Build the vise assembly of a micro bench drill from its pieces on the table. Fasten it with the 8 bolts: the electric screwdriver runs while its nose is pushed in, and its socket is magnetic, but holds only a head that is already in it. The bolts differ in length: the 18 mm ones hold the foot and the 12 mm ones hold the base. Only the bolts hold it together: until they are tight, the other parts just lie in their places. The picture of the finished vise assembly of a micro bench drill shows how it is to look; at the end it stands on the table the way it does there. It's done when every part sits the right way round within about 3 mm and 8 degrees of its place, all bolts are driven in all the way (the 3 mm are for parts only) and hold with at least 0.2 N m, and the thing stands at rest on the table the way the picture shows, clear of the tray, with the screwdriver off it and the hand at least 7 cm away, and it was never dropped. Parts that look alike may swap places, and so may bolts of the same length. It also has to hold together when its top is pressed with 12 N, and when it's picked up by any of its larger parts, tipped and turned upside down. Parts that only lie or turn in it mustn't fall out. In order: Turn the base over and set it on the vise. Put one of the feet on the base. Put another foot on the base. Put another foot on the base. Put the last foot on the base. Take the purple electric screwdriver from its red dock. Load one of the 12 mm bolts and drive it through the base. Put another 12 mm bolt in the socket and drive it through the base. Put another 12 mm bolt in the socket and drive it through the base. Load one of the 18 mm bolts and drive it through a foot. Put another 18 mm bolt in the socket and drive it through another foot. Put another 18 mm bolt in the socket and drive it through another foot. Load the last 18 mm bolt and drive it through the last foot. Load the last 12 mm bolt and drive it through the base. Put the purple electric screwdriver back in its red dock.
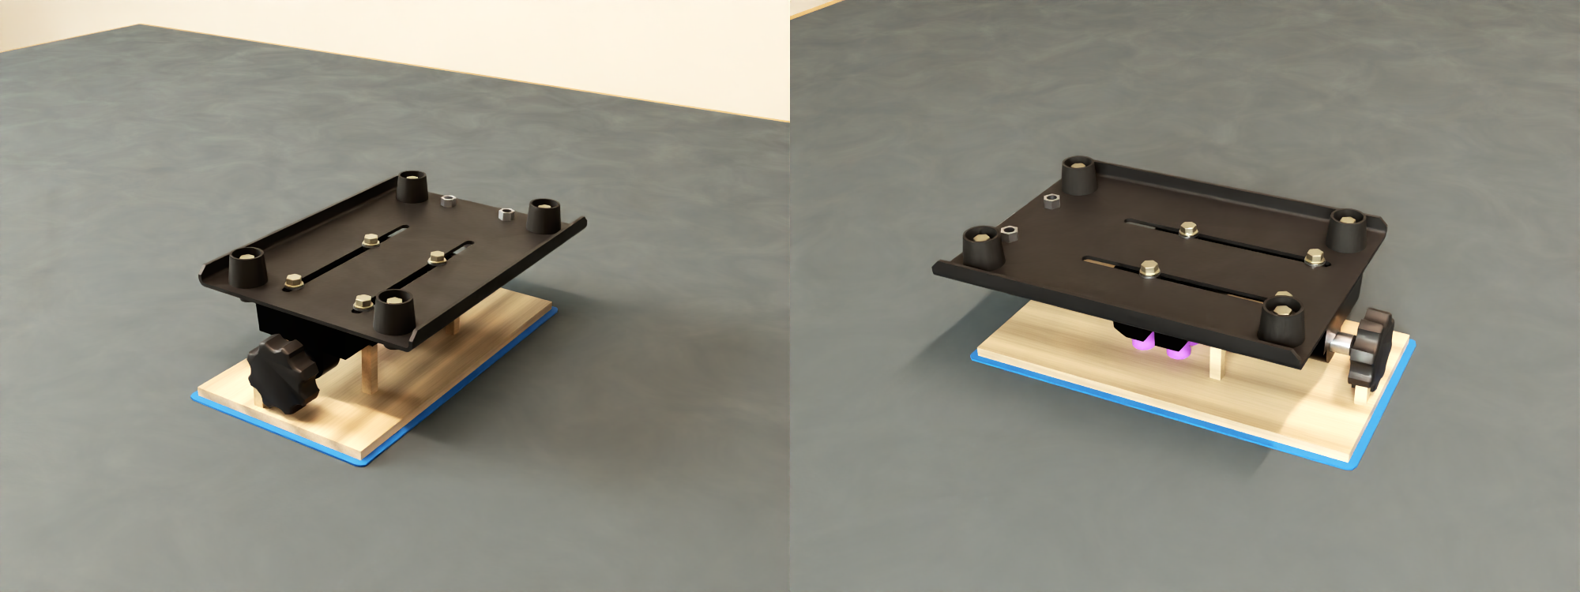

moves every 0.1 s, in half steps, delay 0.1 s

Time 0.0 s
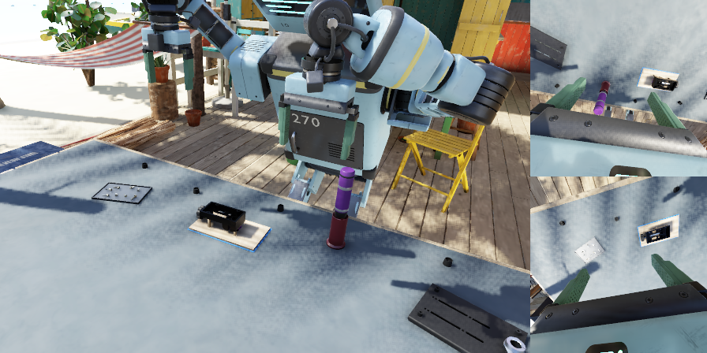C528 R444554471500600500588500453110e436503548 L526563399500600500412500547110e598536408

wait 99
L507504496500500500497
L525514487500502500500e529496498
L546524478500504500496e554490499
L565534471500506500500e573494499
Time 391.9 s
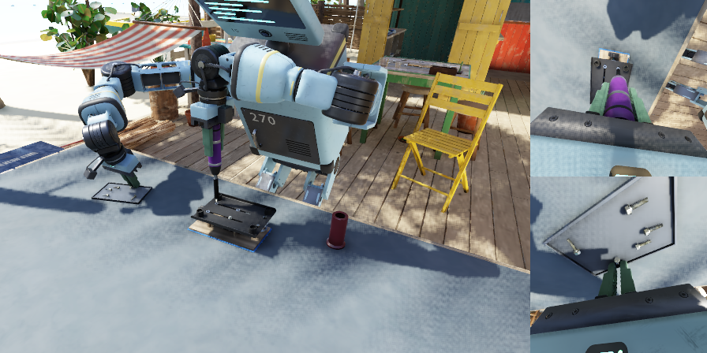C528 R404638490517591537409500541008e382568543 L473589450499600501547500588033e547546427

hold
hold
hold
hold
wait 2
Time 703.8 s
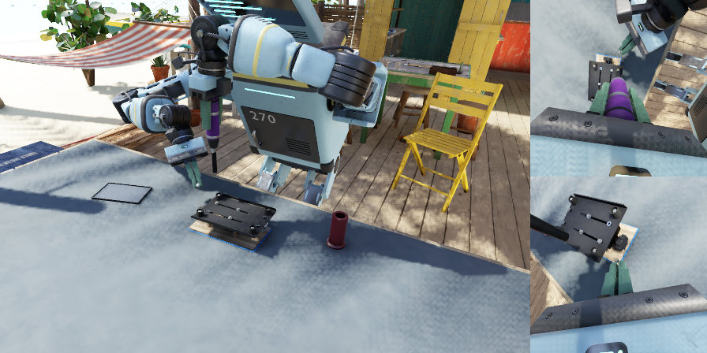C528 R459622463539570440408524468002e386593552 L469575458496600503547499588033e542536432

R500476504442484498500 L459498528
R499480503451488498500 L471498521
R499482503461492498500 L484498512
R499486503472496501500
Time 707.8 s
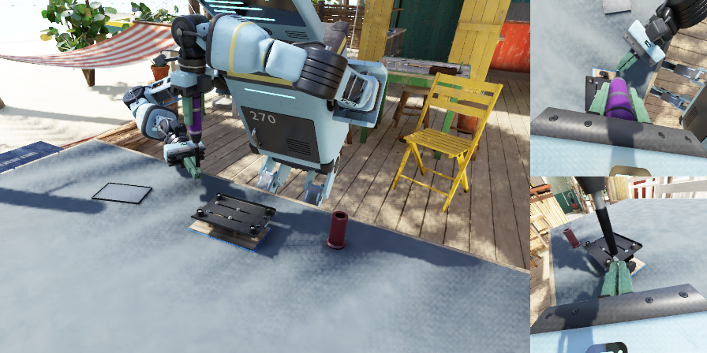C528 R459615465551528419415500447002e387596573 L458576466496600503547500588033e531536438

L500510500
R500498500 L500508500
L500506500
L500506500
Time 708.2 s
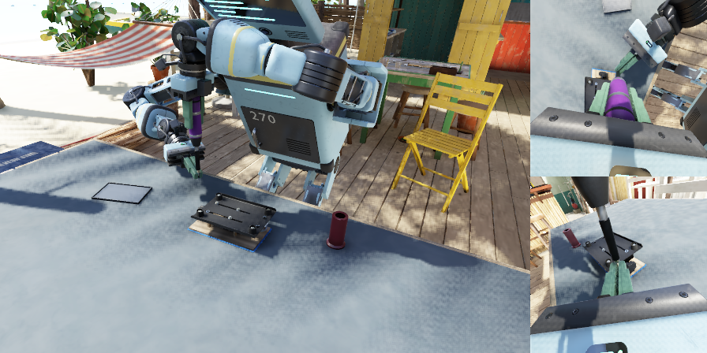C528 R459614465551528419415500447002e387596573 L458578466496600503547500588033e531537437

L500506500
L500504500
L500506500
L500508500
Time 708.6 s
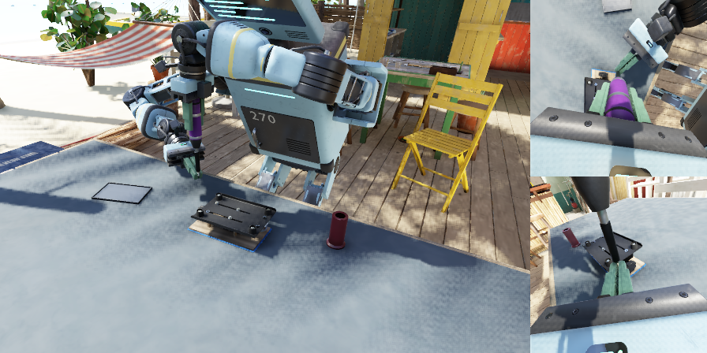C528 R459615465551529419415500447002e387596573 L458579466496600503547500588033e531538437

L500508500
L500508500
L500508500
hold
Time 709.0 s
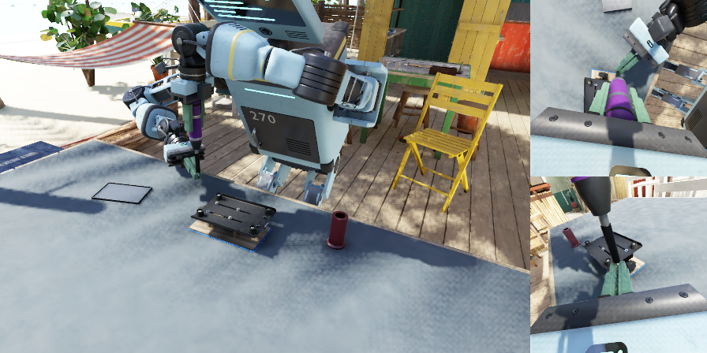C528 R459615465551529419415500447002e387596572 L458580465496600503547499588033e531539437

hold
hold
hold
hold
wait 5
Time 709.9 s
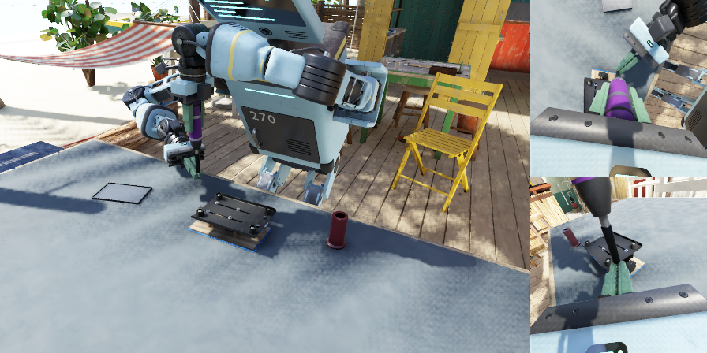C528 R459615465551529419415500447002e387596572 L458580465496600503547499588033e531539437

hold
hold
hold
hold
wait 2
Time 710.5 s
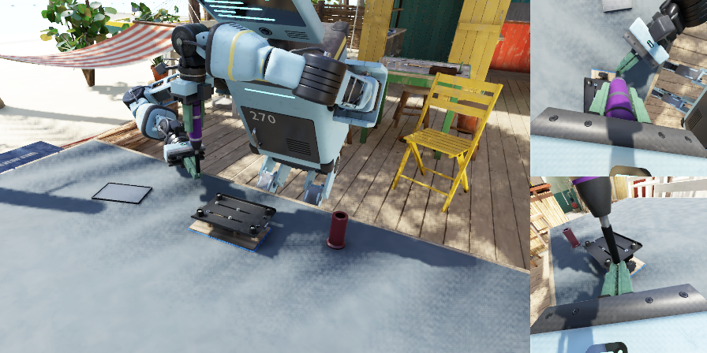C528 R459615465551529419415500447002e387596573 L458580465496600503547499588033e531539437

hold
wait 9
L501504502
hold
hold
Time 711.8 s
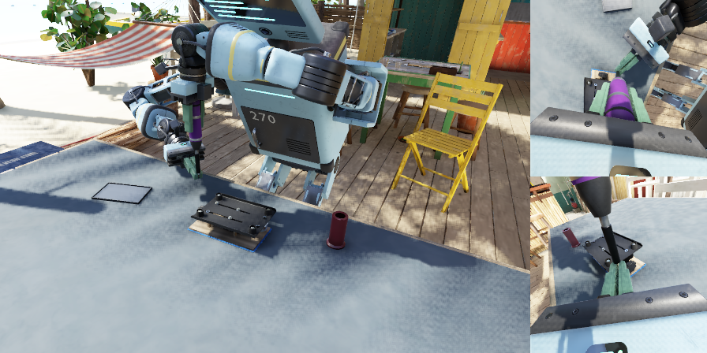C528 R459615465551529419415500447002e387596573 L458580465496600503547500588033e531539437

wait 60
R500498500499500498514
R500498500499500498508 L500502500
hold
L498496501
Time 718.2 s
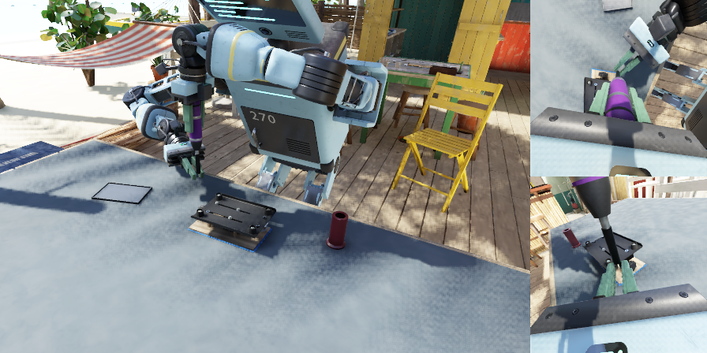C528 R459614465551528419415500447011e387596573 L458581465496600503547500588033e531539437

hold
hold
L500496500
hold
L502494499
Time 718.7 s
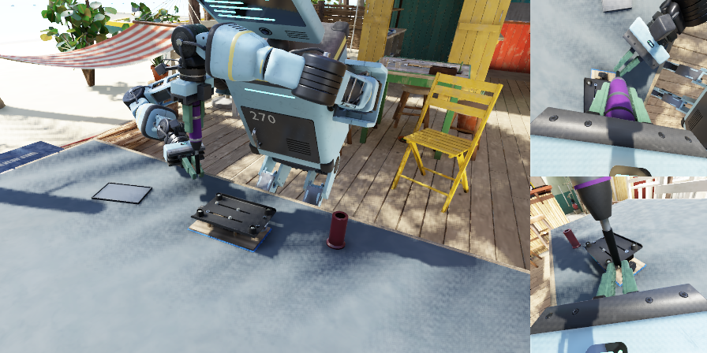C528 R459614465551528419415500447012e387596573 L458580466496600503547499588033e531539437

L511492484e515490493
R499500503 L520490464
R486500516503500501500 L527498441
R470500531509502499500 L531512429
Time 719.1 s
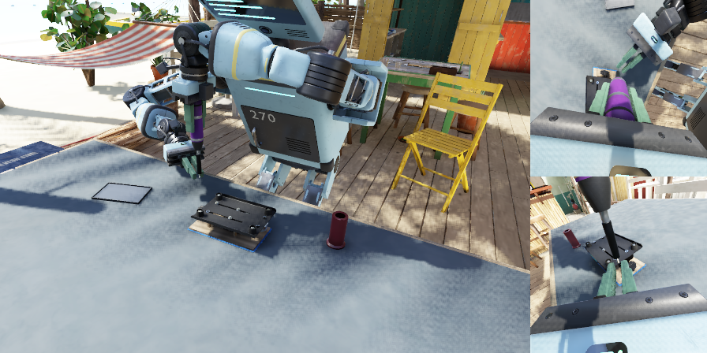C528 R459614465551528419415500447010e387595573 L460579462496600503547500588033e534538435

R453496527521506496500 L528516428499500503500
R442494513535510495500 L526516432
R435492506542512492500 L521518444
R432492508545516493500 L517524456
